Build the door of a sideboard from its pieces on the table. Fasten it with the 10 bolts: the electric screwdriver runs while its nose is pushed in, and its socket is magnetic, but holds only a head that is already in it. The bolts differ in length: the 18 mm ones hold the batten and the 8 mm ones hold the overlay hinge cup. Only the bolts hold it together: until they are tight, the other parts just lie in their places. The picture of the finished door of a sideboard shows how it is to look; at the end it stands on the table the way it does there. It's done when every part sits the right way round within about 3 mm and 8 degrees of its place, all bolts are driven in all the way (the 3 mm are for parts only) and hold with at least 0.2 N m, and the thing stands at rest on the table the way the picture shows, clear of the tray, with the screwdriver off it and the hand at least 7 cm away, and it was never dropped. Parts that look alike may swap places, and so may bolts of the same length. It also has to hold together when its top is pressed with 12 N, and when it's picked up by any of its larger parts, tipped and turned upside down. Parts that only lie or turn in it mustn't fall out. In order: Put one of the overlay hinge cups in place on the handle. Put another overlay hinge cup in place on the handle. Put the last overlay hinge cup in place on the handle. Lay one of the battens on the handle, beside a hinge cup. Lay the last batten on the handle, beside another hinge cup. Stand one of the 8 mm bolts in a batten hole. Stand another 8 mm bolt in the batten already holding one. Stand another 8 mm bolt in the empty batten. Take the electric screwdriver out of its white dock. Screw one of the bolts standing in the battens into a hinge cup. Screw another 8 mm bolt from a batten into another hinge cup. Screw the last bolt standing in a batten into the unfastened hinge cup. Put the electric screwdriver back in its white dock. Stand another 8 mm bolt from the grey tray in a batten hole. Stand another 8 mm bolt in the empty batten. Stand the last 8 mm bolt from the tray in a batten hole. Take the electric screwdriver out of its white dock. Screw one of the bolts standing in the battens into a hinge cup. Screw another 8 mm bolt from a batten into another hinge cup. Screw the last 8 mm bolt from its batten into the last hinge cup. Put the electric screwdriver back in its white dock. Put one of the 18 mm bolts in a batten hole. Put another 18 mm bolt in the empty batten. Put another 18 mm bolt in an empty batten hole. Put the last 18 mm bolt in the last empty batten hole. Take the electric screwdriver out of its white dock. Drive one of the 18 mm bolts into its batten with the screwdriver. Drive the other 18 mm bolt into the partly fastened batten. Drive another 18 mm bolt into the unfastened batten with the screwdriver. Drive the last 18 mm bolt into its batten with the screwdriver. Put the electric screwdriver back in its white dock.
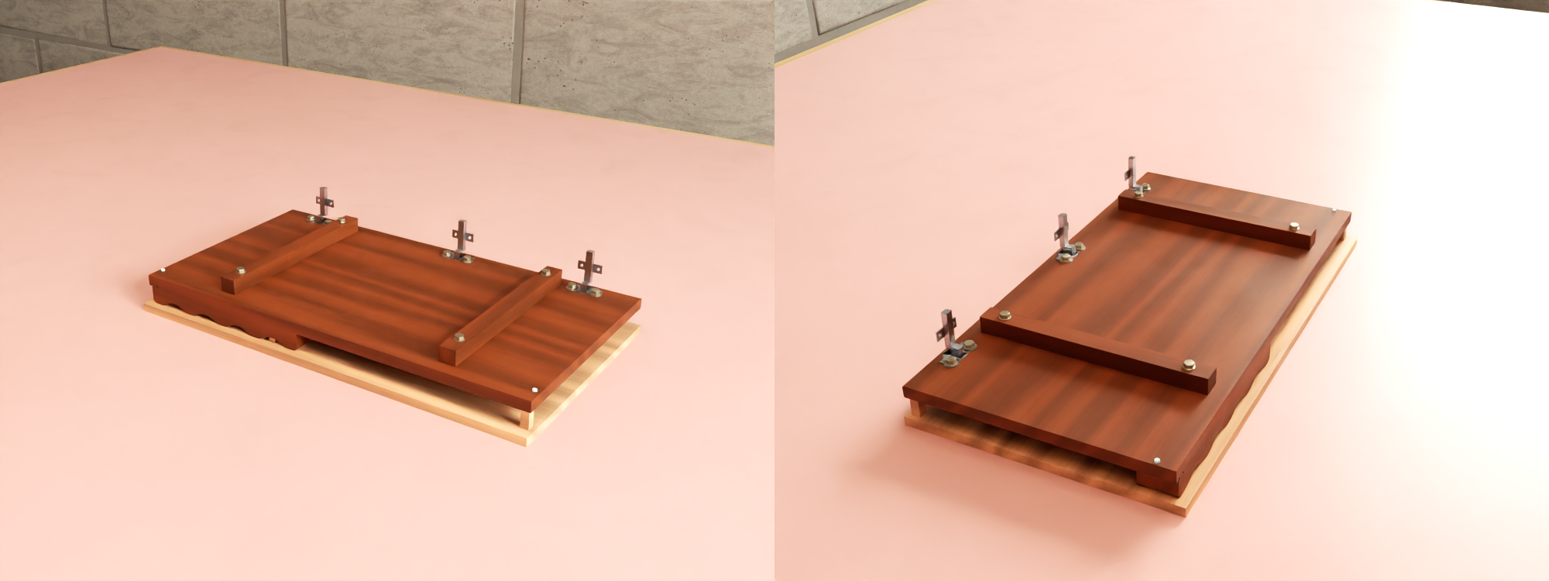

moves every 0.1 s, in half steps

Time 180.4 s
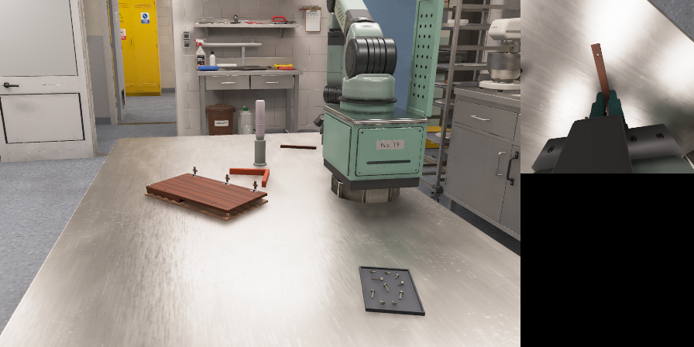C517 R570610670500600500577500436010e570470661

R500484502
R500478502
R500476500
R492472504
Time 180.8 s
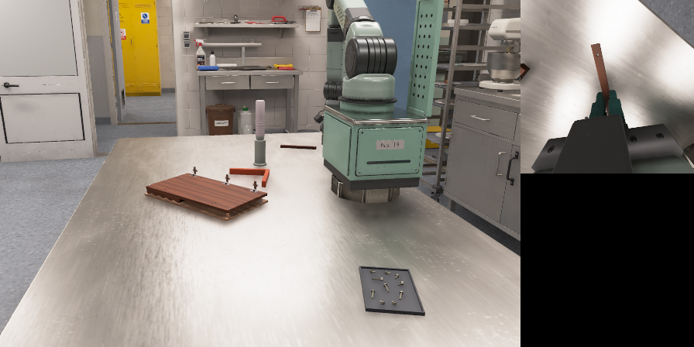C517 R570606670500600500577500436010e569467658

R481464513
R459462525
R437466538
R416472543
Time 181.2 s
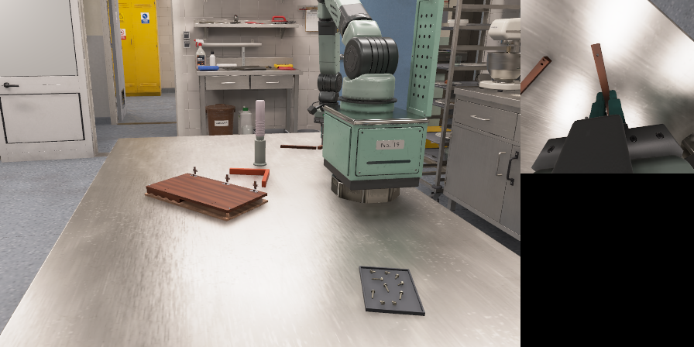C517 R563599675500600500577500436010e557462653

R404476543
R399480536
R399484530500498500500
R395486520
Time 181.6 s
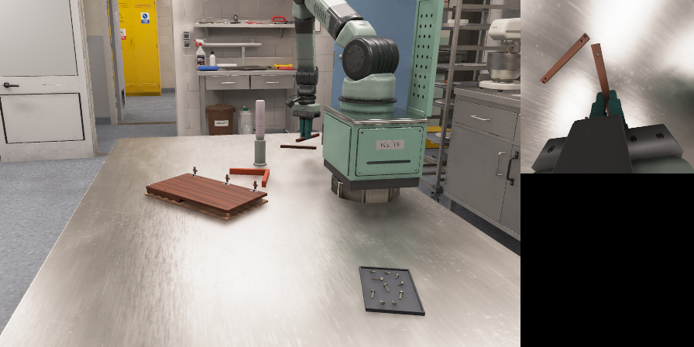C517 R542595683500600500577499436010e538464645

R393488512
R394490504
R392490496
R392492486
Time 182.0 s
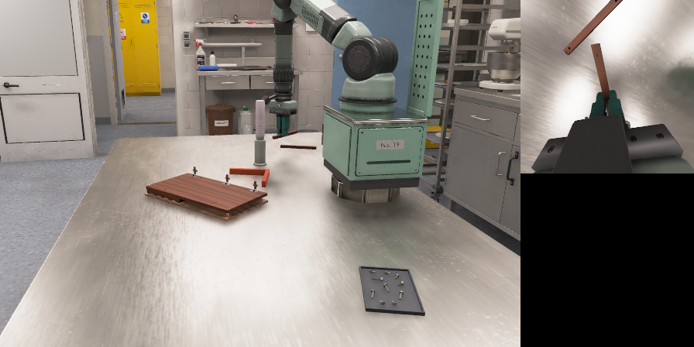C517 R521593684500600500577499436010e524467637

R393494478
R395496470
R395494462
R402494454
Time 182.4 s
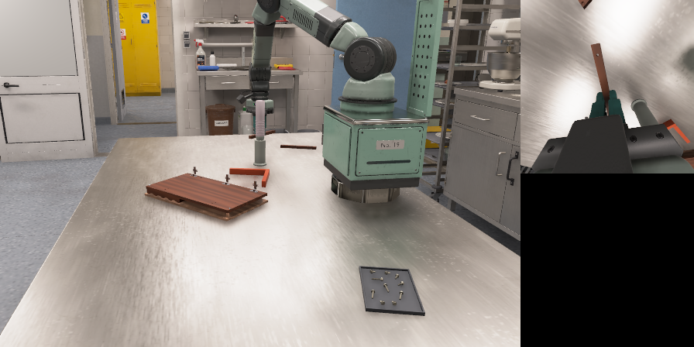C517 R499591678500600500577499436010e513470628

R402496446500498502500
R408496441
R412494437
R417496429
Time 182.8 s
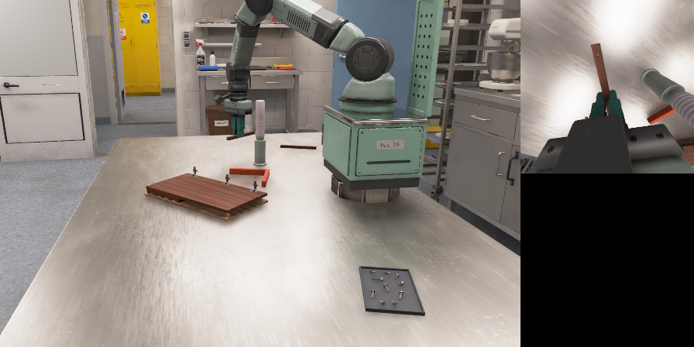C517 R480590666500600500578500437010e505472616

R421498425
R425500417500498500500
R433498417
R437498408
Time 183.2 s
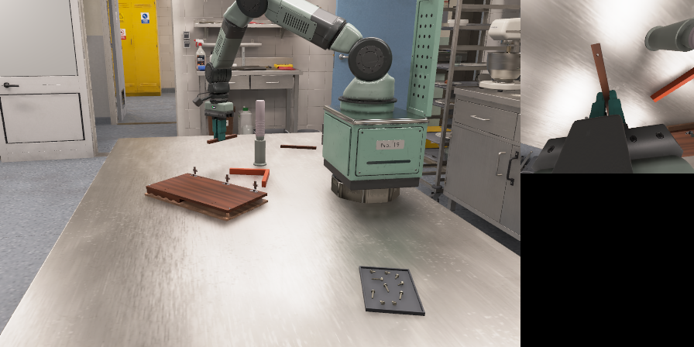C517 R464590650500600500578500438010e499474604

R445498406
R453498404
R460500400
R466502397
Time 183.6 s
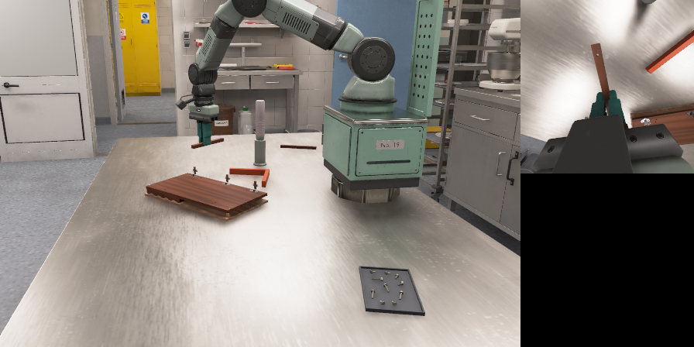C517 R454590631500600500578500438010e496474590

R472502395
R480502395
R488502391
R496502392500498500500
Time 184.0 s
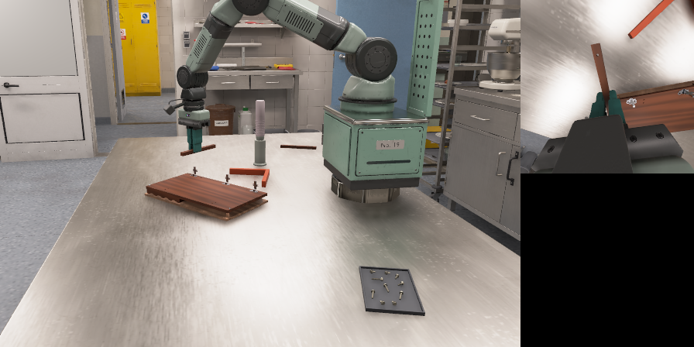C517 R449590608500600500578500438010e496473575

R502502394
R508504392
R516504393
R526504397
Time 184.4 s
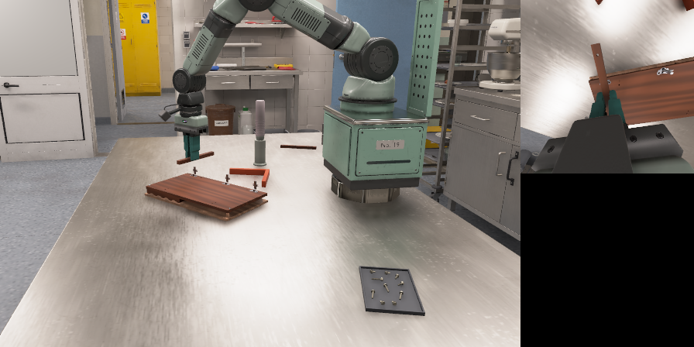C517 R451591586500600500579500438010e500471562

R534506397
R542508397
R548508402500498498500
R553508406
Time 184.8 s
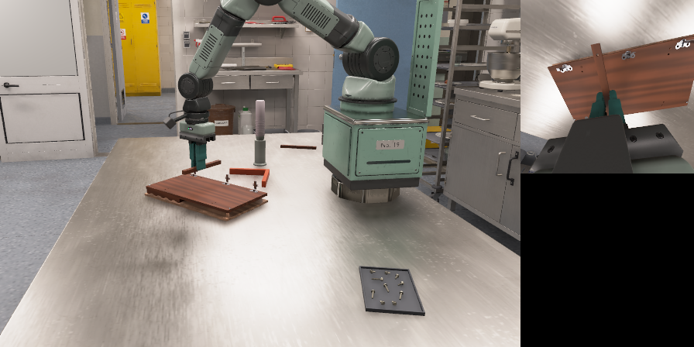C517 R459592566500600500579500438010e506469549

R561510410
R565514418
R567516426
R560520440
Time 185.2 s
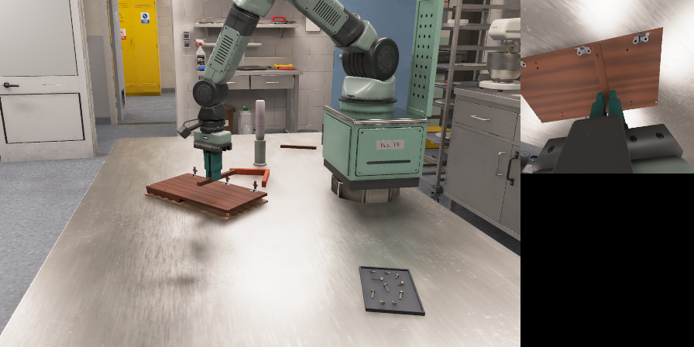C517 R472595549500600500579500439010e513466539

R550526454
R531528475
R514526491
R504518498
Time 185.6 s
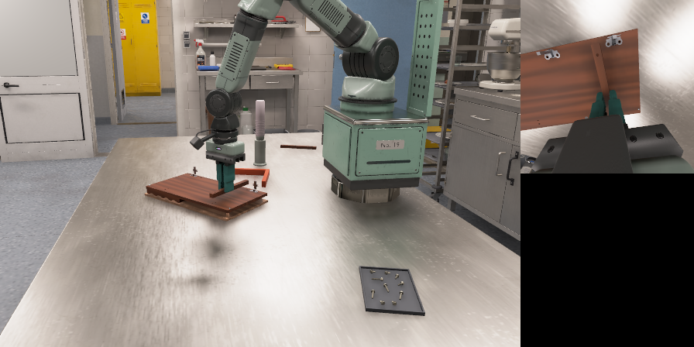C517 R479600542500600500579500439010e514468536

R500510500
hold
hold
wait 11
R500502500
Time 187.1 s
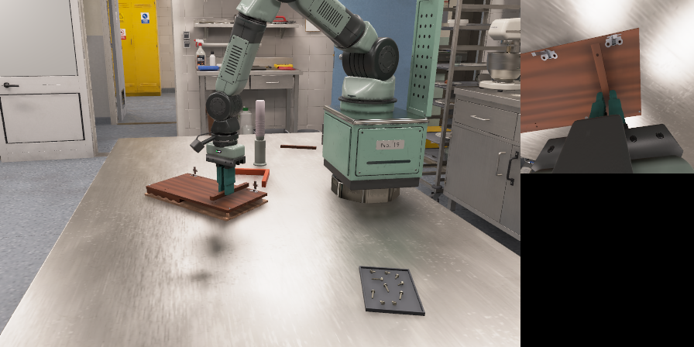C517 R479601542500600500579500439010e513469536

R500506498500498502500
R500508496
R500510498
R500508500
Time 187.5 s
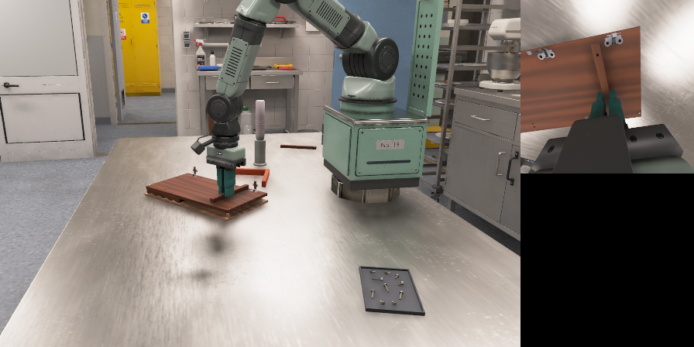C517 R479603542499600500580500440010e512470536

R500508500
R500506500
R498506500
hold
R498504498500500500500
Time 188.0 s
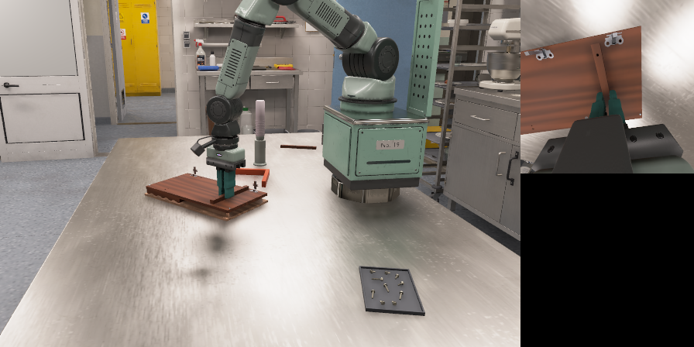C517 R479603542500600500580500439010e512470536

R500502498
hold
R502502498
R502502500
hold
R502502502
R500502502
R498502502
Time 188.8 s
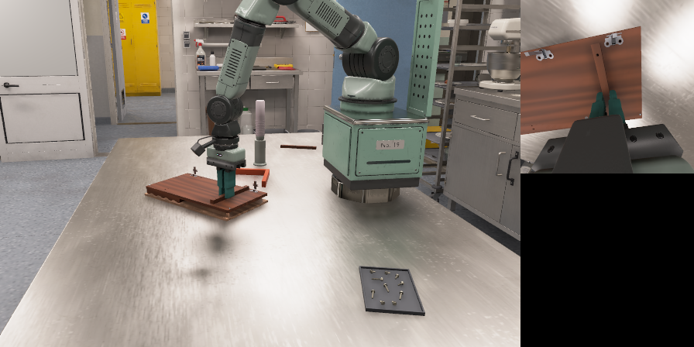C517 R479603542500600500580500439010e512470536

R498504500
hold
R500502500
hold
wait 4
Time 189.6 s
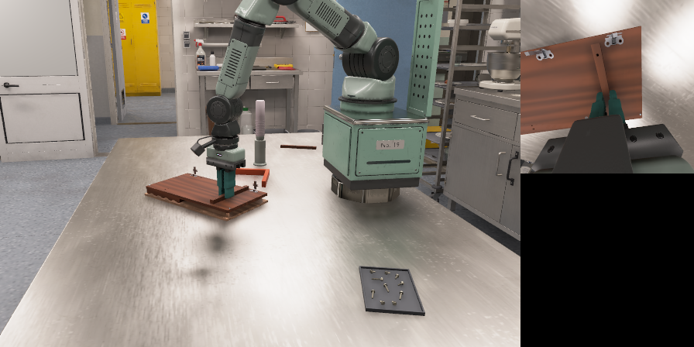C517 R479603542500600500580500439010e512470536

hold
Re504504490
hold
hold
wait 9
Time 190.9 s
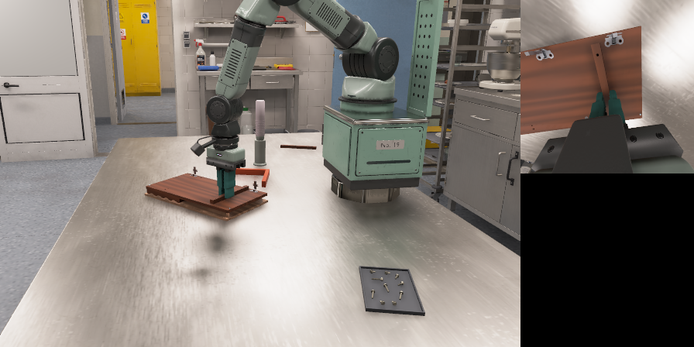C517 R479603542500600500580500439010e512471535

hold
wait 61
R500502500500500500514
hold
hold
